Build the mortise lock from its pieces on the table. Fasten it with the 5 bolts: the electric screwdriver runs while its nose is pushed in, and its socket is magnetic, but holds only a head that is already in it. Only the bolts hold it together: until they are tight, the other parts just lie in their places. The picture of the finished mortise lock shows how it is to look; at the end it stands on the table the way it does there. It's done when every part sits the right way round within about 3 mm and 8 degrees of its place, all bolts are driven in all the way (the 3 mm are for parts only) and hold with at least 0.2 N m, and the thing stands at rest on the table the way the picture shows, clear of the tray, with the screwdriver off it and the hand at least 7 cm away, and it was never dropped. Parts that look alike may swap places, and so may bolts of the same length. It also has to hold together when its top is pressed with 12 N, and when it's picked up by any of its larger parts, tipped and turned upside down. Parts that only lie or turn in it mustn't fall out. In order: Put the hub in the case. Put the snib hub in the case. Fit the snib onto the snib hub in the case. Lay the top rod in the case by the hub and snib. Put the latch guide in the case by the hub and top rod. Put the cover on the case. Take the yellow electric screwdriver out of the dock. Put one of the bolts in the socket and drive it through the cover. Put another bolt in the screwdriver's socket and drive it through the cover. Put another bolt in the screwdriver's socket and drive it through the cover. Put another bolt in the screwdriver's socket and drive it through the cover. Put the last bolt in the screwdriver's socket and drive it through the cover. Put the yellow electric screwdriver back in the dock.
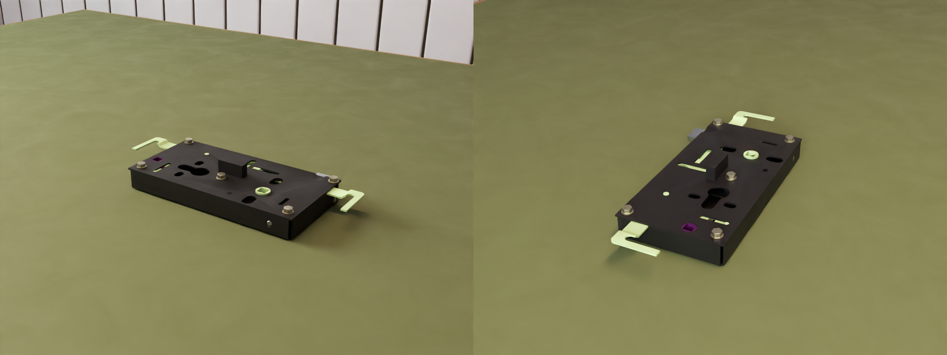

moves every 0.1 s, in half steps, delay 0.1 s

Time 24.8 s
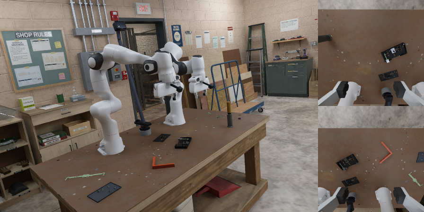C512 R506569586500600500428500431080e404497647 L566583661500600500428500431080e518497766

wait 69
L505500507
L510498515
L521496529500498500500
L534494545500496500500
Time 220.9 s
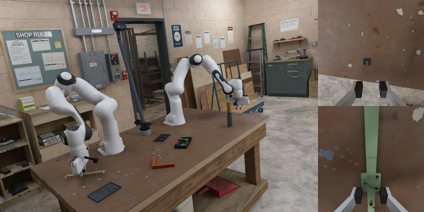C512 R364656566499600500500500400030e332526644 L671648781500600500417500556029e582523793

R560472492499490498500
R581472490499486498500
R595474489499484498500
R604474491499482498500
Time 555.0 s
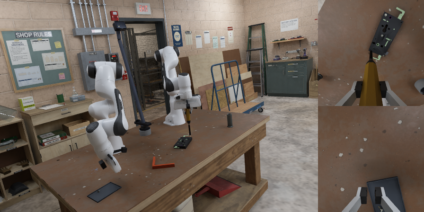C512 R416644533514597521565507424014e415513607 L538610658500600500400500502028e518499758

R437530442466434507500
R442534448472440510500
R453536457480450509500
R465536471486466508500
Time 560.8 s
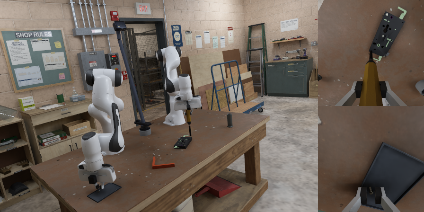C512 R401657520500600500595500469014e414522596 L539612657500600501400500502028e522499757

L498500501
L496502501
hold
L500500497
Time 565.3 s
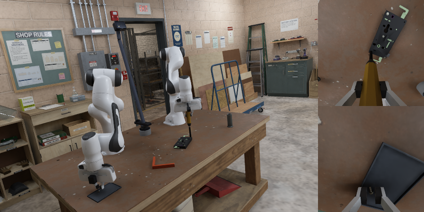C512 R401657520500600500595500469014e414522596 L539615657500600501400500502028e529499755

L501512502
hold
hold
L501512504
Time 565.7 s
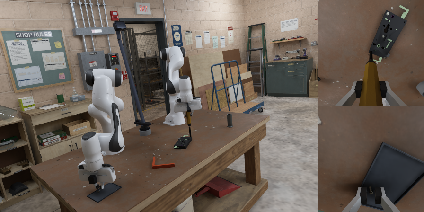C512 R401657520500600500595500469014e414522596 L539615657500600501400500502028e530499755

hold
L501512504
hold
L500512503
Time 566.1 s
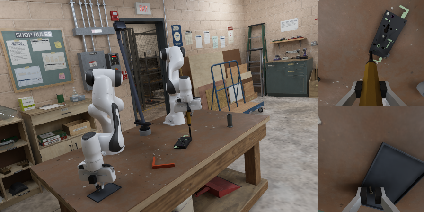C512 R401657520500600500595500469014e414522596 L539615657500600501400500502028e530499755

hold
hold
L501512504
hold
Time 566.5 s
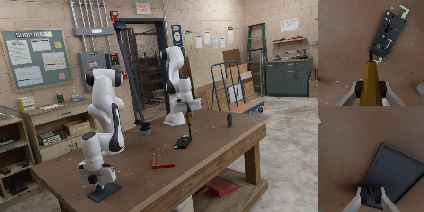C512 R401657520500600500595500469014e414522596 L539616657500600501400500502028e531499755

hold
hold
hold
hold
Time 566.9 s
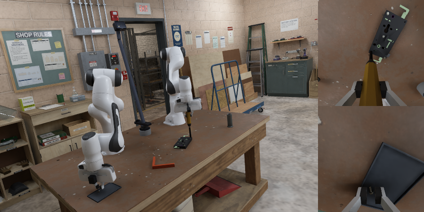C512 R401657520500600500595500469014e414522596 L539616657500600501400500502028e531499755

hold
hold
hold
hold
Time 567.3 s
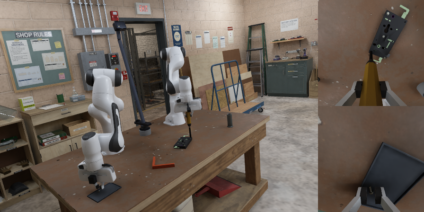C512 R401657520500600500595500469014e414522596 L539616657500600501400500501028e531499755

hold
hold
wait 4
L500508503499498498500
L500504503499496498500
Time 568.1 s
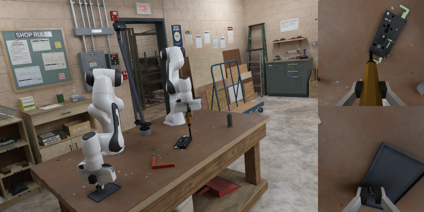C512 R401657520500600500595500469014e414522596 L539616657500600501400500502028e531499755

L500502503499496498500
L501500502499494498500
L500500503499494498500
L500498503
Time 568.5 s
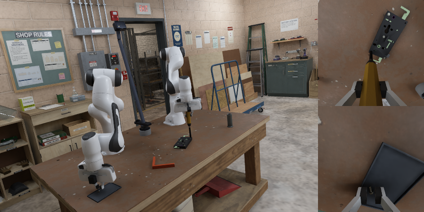C512 R401657520500600500595500469014e414522596 L539615657500600501400500498028e529499755

L500494503499498498500
L500492500
L500488500
L500488500
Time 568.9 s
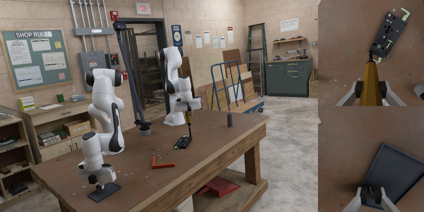C512 R401657520500600500595500469014e414522596 L539614657501600500400501496028e525499756

hold
hold
hold
hold
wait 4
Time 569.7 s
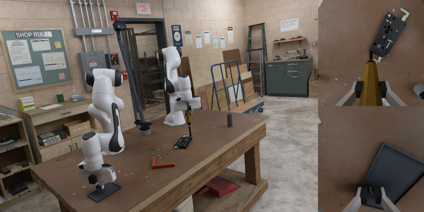C512 R401657520500600500595500469014e414522596 L538613657501600500400501496028e523499756

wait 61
R499500496500498500500
R498500490500492500500
R496502483500484500500
R493502476500476500500
R494502475500476500500
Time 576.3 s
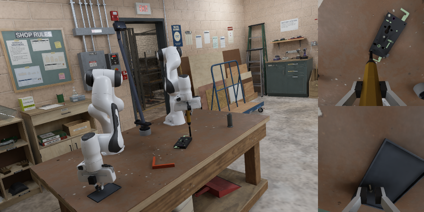C512 R400658518500600500597500475014e413522595 L538613657501600500400501496028e523499756

R497506482500484500500
R499506491500492500500
R499506498
R499504498
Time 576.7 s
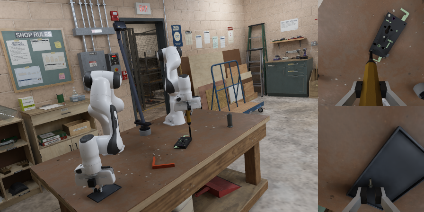C512 R400659514500600500599500488014e412524593 L538613657501600500400501496028e523499756

R500504500
R500504500e506504498
R500504500
R500504500
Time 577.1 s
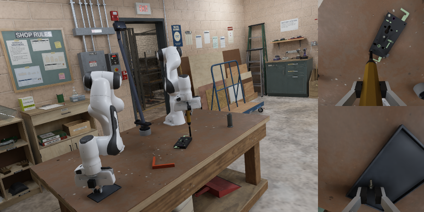C512 R399659514500600500599500488014e412525592 L539613657501600500400501496028e523499756

R500502500
hold
hold
hold
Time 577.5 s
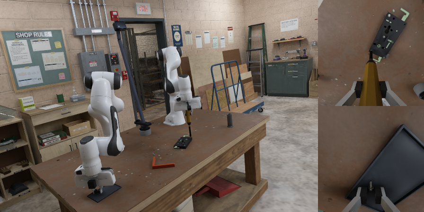C512 R399660514500600500599500488014e413526592 L539613657501600500400501496028e523499756

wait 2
R500500500500500500497
R500500500500500500496
R500500500500500500508
R500500500500500500497
hold
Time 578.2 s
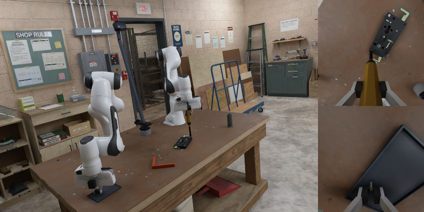C512 R399660514500600500599500488009e413526592 L538613657501600500400501496028e523499756

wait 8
R500498500
R502498496
R506498491
R508498487
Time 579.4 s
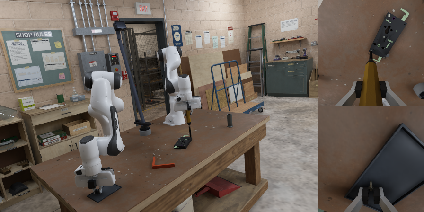C512 R400660513500600500599500488009e413526592 L538613657501600500400501496028e523499756

R508498484
R507500485
R504502492500500500504
R500502497
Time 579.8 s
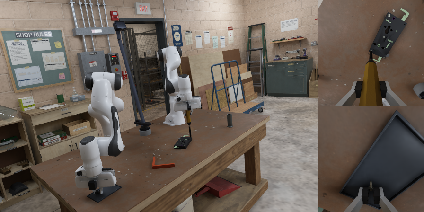C512 R401660510500600500599500488009e413527591 L538613657501600500400501496028e523499756

hold
R500502500
hold
R500500500
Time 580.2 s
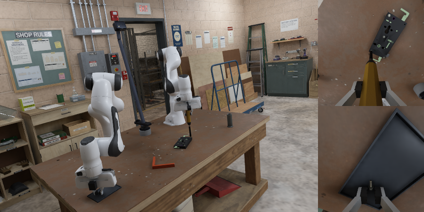C512 R401660510500600500599500488013e413527591 L539613657501600500400501496028e523499756

hold
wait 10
R500498500
R500496503
R501494509
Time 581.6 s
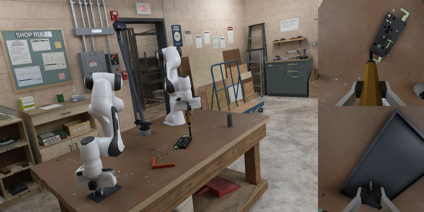C512 R401660510500600500599500488013e413527591 L538613657501600500400501496028e523499756

R501492516
R503492518
R503492518
R503494518
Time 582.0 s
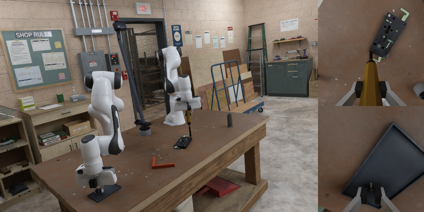C512 R402658513500600500599500488013e413525593 L539613657501600500400501496028e523499756

R500498514
R500498510
R501500504
hold
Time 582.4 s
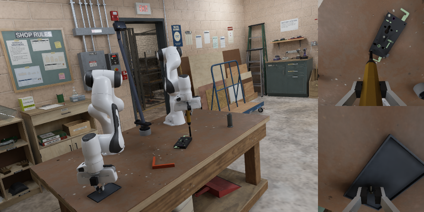C512 R402658516500600500599500488013e413523594 L538613657501600500400501496028e523499756

hold
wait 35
R500502500
R500506500500498500497
R500510500500498500508
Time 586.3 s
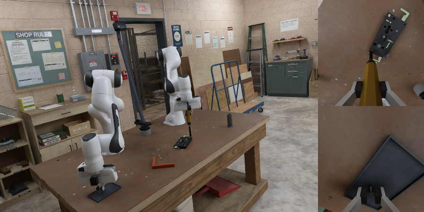C512 R402658516500600500599500488013e413523594 L538613657501600500400501496028e523499756

R498510501500498500500
R500508500500498500497
R500504500500500500497
hold
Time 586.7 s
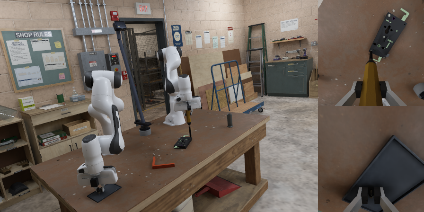C512 R402660516500600500599500490003e413524593 L538613657501600500400501496028e523499756

R500502500
hold
R499502496
R498500494
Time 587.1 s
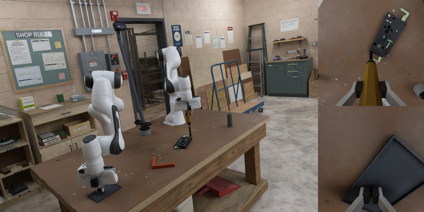C512 R402660516500600500599500490006e413525593 L538613657501600500400501496028e523499756

R499500496
R500500497
hold
R500502500
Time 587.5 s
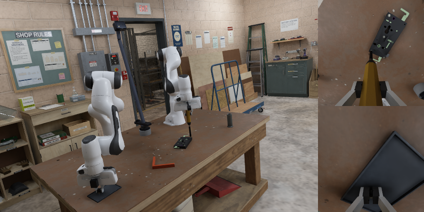C512 R402660515500600500599500490006e413525593 L538613657501600500400501496028e523499756

hold
R500502500
hold
hold
hold
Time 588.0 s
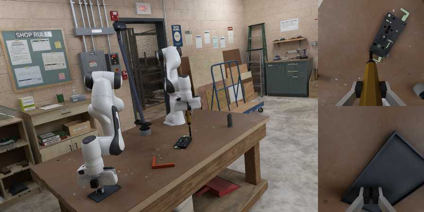C512 R402660515500600500599500490006e413525592 L538613657501600500400501496028e523499756

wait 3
R500500500500500500497
hold
hold
R500500500500500500508
R500500500500500500508
hold
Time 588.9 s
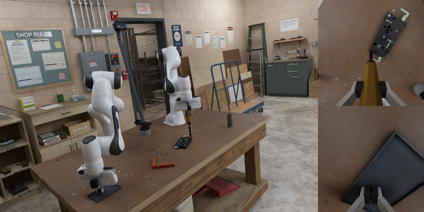C512 R402660515500600500599500490003e413525592 L538613657501600500400501496028e523499756

hold
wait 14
R500498500 L500496500
R500492500 L500490500
R500484500 L498480497
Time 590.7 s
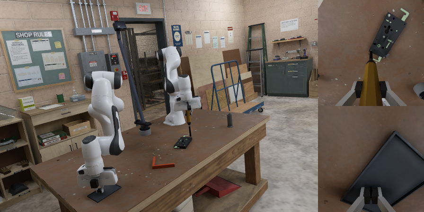C512 R402660515500600500599500490003e413525593 L538612658501600500400501496028e522499757

R501478502 L495470493e461500508
R507468507503508498500 L487460485
R515454514507516495500e506472530 L476454473
R525442522511528495500 L466452458
